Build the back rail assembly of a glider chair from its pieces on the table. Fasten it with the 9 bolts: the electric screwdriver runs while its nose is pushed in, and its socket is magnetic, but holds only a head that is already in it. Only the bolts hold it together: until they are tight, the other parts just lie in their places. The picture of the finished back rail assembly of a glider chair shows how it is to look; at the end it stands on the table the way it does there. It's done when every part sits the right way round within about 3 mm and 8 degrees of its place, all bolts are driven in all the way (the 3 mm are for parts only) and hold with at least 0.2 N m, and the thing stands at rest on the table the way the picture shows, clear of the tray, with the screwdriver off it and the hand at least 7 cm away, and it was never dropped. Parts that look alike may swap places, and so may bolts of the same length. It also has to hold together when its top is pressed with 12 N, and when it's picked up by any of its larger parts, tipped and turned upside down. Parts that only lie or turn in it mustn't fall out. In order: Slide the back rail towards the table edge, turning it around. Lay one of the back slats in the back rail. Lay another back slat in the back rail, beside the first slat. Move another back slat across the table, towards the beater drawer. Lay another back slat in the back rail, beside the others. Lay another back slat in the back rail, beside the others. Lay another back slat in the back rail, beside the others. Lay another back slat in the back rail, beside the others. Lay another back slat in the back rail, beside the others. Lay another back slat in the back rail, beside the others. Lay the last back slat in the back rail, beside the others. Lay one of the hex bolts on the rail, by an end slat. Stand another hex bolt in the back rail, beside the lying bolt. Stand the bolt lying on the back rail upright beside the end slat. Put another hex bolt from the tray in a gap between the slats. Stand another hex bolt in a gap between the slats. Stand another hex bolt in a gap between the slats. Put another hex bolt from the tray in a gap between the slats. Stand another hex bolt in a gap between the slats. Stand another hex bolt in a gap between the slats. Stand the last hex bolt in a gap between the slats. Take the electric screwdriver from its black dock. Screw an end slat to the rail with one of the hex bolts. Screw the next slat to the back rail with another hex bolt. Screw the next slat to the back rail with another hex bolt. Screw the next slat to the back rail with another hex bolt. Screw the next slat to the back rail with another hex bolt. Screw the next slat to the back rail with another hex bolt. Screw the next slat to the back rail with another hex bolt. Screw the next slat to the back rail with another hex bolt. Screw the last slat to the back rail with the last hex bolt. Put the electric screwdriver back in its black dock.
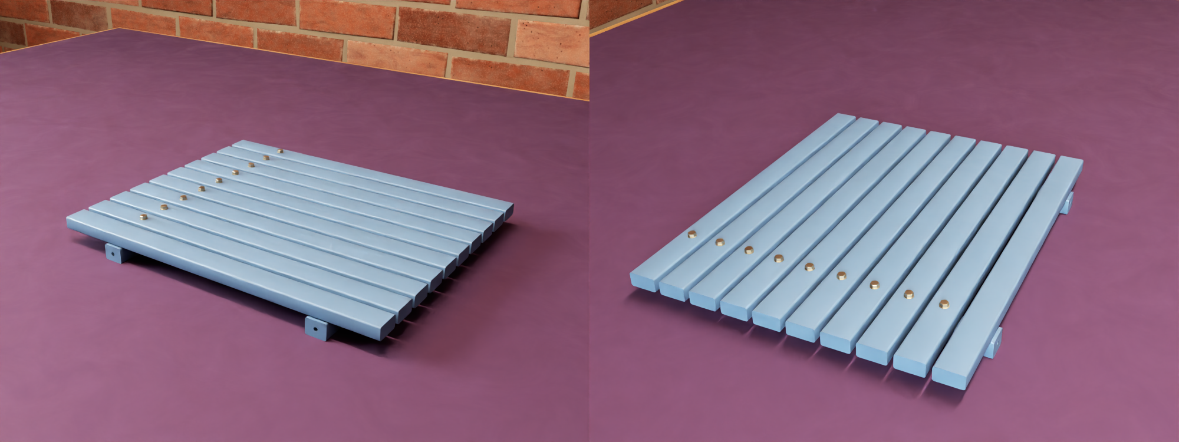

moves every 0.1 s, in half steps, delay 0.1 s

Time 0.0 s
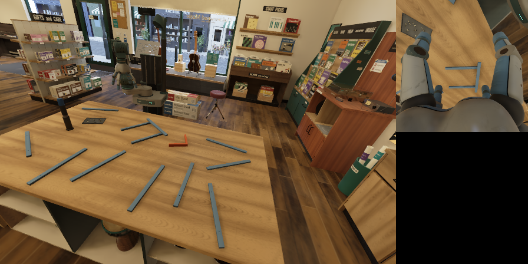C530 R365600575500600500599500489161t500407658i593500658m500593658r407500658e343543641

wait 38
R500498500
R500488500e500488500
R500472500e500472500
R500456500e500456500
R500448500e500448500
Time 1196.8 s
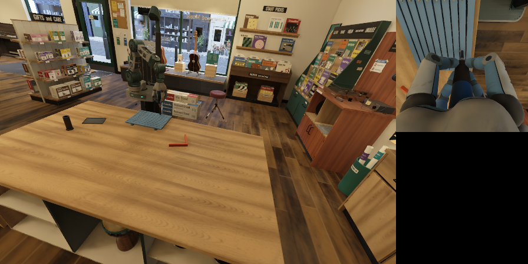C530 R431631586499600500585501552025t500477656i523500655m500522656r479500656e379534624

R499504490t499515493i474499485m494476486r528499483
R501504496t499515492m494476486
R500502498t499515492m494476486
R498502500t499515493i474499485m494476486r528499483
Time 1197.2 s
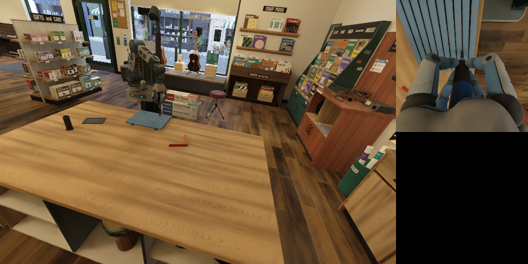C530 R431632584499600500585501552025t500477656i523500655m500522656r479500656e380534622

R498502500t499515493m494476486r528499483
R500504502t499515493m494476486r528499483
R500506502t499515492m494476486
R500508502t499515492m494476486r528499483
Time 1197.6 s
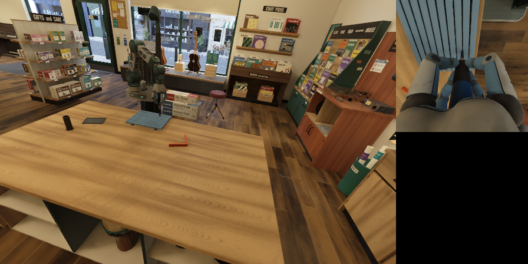C530 R431633584499600500585501552025t500477656i523500655m500522656r479500656e380534622

R500510502t499515492m494476486r528499483
R499512502t499515492m494476486r528499483
R499512502t499515492m494476486r527499483
R499510502t499515493m494476486r527499484
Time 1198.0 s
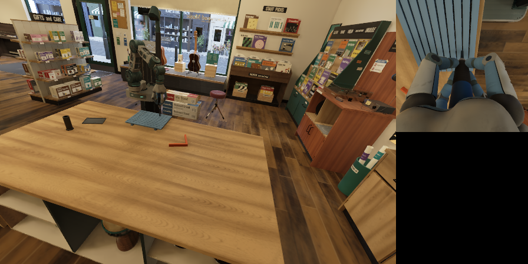C530 R431634584499600500585501552025t500477655i523500655m500522656r479500656e381535622

Rt499515493m494476486r527499483
Rt499515493i474499485m494476486r527499484
Rt499515493i474499485m494476486r527499484
Rt499515493i474499485m494476487r527499484
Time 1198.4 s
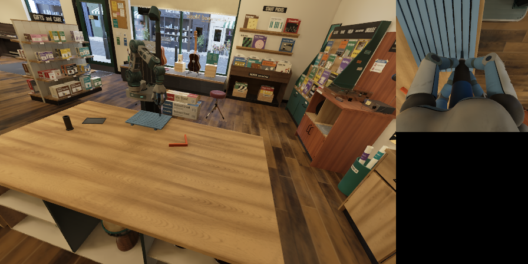C530 R431634584500600500585501552025t500477655i523500655m500522656r479500656e381535622

Rt499515493i474499485m494476487r527499484
Rt499515493i474499485m494476486r527499484
Rt499515493i474499485m494476486r527499484
Rt499515493i474499485m494476487r527499484
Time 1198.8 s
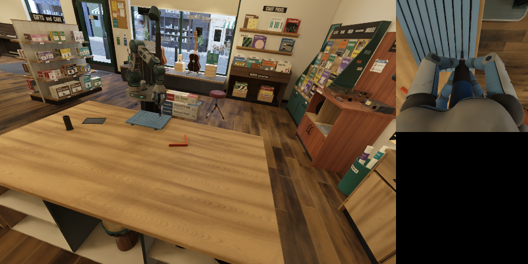C530 R431634584500600500585501552025t500477655i523500655m500522656r479500656e381535622

Rt499515493i474499485m494476487r527499484
R498502500t499515493i474499485m494476486r527499484
R498494500t499515493i474499485m494476486r527499484
R498484500t499515492m494476486r527499483
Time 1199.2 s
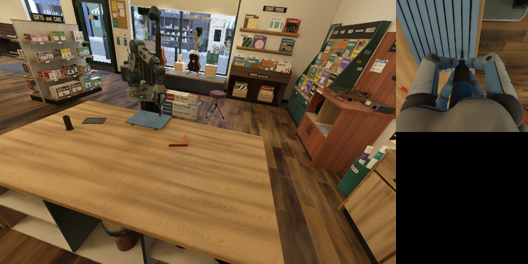C530 R431634584499600500585501552025t500477655i523500655m500522656r479500656e380534622

R500476500t499515493i474499485m494476487r528499483
R499466502t499515492i474499484m494476486r529499482
R493466504t499515492i474499484m494476486r528499482
R474474513t499515493i474499485m494476486r528499483
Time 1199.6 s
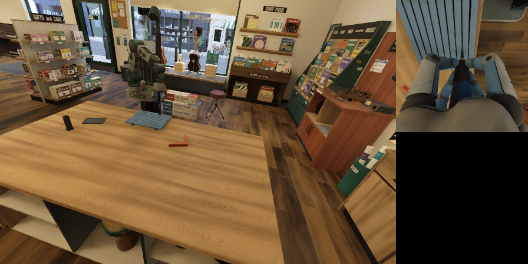C530 R431629584499600500585501552025t500477655i523500655m500522656r479500656e378533624

R445484528t499515493m494476486r528499483
R424492542t499515493i474499484m494476486r528499483
R415496547t499515493i474499484m494476486r528499483
R415498547t499515493i474499485m494476487r528499483
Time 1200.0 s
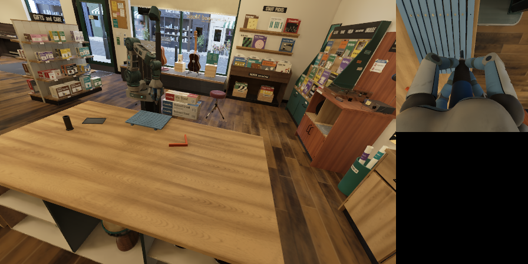C530 R419626591499600500585501552026t500477656i523500655m500522656r479500656e364531632

R414498545t499515493i474499485m494476487r528499483
R423500538t499515493i474499485m494476487r528499483
R440502530t499515493m494476486r528499483
R462504520t499515493m494476486r528499483
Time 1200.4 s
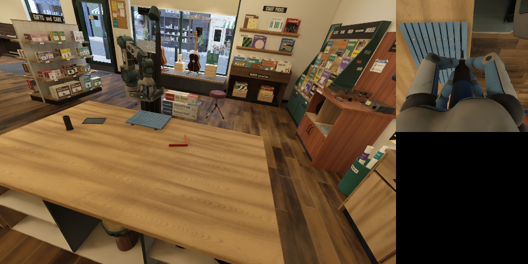C530 R402626600500600499585501552026t500477656i523500655m500522656r479500656e348531640

R484504508t499515493m494476486r528499483
Rt499515493m494476486r528499483
R501500498t499515493m494476486r528499483
Rt499515493m494476486r528499483
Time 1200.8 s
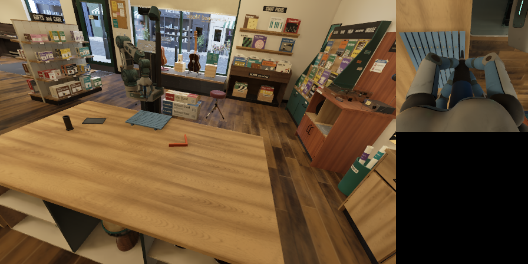C530 R398627601499600500585501552026t500477656i523500655m500522656r479500656e347532641

Rt499515493m494476486r528499483
Rt499515493m494476486r528499483
Rt499515493m494476486r528499483
Rt499515493m494476486r528499483
Rt499515493m494476486r528499483
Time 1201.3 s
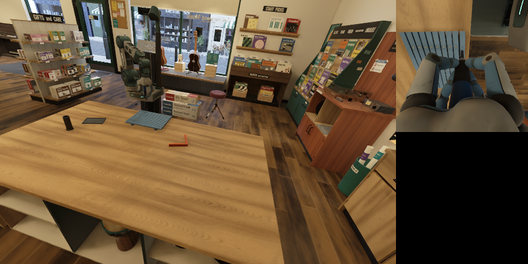C530 R398627601499600500585501552026t500477656i523500655m500522656r479500656e347531641

Rt499515493m494476486r528499483
Rt499515493m494476486r528499483
Rt499515493m494476486r528499483
Rt499515493m494476486r528499483
Rt499515493m494476486r528499483
Rt499515493m494476486r528499483
Rt499515493m494476486r528499483
Rt499515493m494476486r528499483
Rt499515493m494476486r528499483
Rt499515493m494476486r528499483
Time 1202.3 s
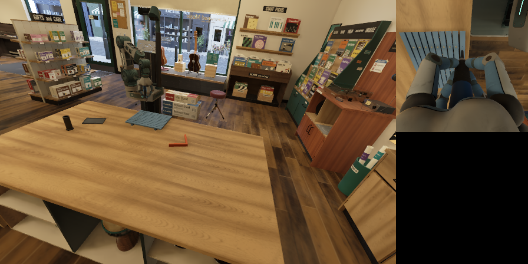C530 R398627601499600500585501552026t500477656i523500655m500522656r479500656e347531641

Rt499515493m494476486r528499483
Rt499515493m494476486r528499483
Rt499515493m494476486r528499483
R498500500t499515493m494476486r528499483
R491500504t499515493i474499484m494476486r528499483
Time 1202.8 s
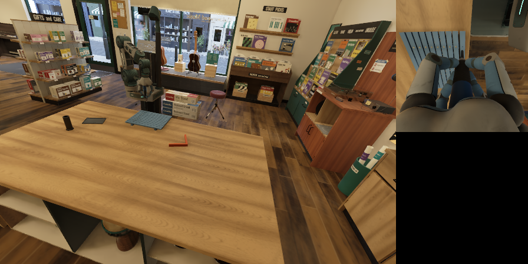C530 R398628601499600500585501552026t500477656i523500655m500522656r479500656e347531641

R485500506t499515493i474499484m494476486r528499483e485500500
R486500503t499515493i474499485m494476486r528499483
R490502502t499515493i474499485m494476486r528499483
R495502503t499515493i474499485m494476486r528499483
